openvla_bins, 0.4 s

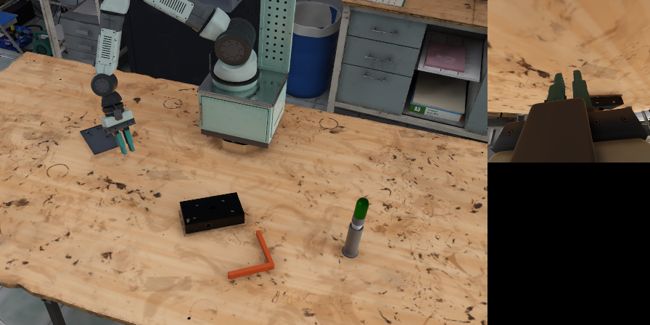R -383 -44 1685, 25 92 31, 81 -38 45, 16. Camera 1161, 3 -75 -66

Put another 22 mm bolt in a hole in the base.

88 93 178 168 150 176 43
